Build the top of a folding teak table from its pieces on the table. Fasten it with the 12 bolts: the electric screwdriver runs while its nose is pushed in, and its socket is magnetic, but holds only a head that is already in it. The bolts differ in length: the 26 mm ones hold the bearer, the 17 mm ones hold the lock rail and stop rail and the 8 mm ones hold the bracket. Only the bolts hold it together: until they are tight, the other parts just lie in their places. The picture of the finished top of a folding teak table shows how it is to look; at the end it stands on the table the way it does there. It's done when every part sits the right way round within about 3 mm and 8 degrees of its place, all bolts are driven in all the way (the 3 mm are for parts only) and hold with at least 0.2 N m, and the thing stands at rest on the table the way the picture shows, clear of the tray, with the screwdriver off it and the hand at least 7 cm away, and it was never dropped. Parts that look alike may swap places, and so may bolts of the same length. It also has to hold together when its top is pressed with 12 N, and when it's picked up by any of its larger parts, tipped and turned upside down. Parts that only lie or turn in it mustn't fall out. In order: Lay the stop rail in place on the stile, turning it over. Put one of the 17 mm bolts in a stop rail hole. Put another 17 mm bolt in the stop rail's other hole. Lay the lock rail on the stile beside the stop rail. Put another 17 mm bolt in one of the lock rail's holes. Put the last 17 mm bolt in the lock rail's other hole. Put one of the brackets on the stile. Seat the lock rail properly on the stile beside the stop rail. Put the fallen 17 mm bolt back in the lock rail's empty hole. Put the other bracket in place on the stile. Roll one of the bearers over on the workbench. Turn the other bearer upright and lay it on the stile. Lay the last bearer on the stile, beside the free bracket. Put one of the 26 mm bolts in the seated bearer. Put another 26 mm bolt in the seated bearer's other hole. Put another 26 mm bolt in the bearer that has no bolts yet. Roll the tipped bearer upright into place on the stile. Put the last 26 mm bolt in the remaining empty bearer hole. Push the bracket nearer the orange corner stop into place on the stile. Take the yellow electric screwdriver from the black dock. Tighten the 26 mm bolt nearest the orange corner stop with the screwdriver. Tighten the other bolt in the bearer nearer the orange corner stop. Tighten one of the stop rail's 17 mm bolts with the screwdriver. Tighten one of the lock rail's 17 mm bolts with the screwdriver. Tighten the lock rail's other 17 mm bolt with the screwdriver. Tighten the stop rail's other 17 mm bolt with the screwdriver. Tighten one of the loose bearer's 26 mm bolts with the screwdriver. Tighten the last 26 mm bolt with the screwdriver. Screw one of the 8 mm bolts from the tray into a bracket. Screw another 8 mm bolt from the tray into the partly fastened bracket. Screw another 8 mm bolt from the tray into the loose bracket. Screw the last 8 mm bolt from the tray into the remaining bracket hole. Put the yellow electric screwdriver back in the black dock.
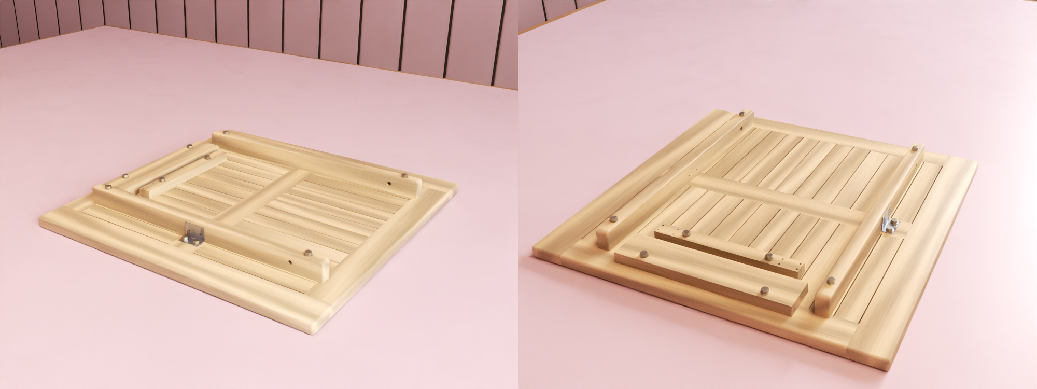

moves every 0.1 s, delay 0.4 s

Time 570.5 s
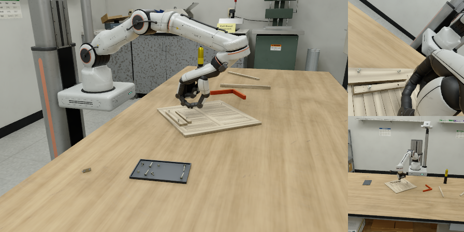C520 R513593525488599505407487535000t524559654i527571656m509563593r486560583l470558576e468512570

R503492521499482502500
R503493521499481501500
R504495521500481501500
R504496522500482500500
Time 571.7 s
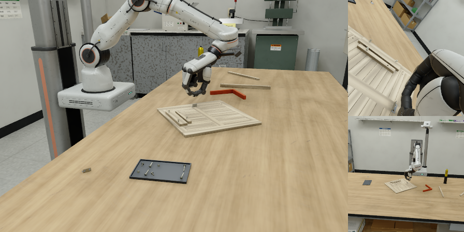C520 R518588550487599494410486459000t524559654i527571656m509563593r486560583l470558576e463490596

R499507530503482498500
R498509532503482497500
R497510534504482497500
R496511533504483497500
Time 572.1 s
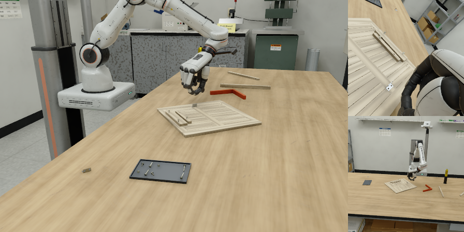C520 R520591562492599494425489435000t524559654i527571656m509563593r486560583l470558576e457483604

R496510528503485497500
R496508523503488498500
R496505517503492499500
R497503510502495499500
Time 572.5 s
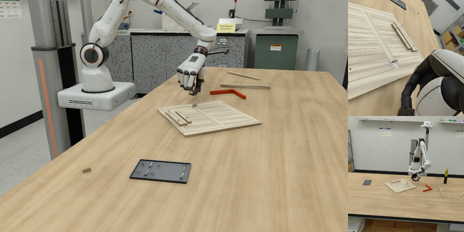C520 R520595577496600496446495416000t524559654i527571656m509563593r486560583l470558576e450477611

hold
hold
hold
hold
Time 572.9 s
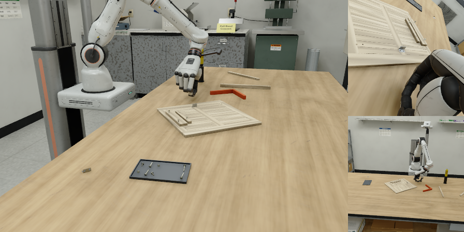C520 R519599586499600499460499408000t524559654i527571656m509563593r486560583l470558576e445474615

hold
hold
R499503499
R499507499
R499508500
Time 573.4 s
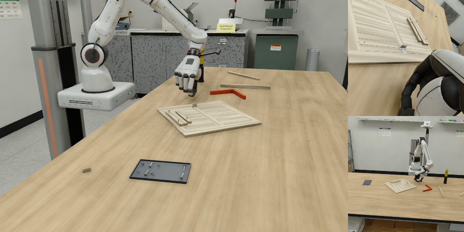C520 R519599587500600500461500408000t524559654i527571656m509563593r486560583l470558576e444474616

R499505500
R499503500
hold
hold
hold
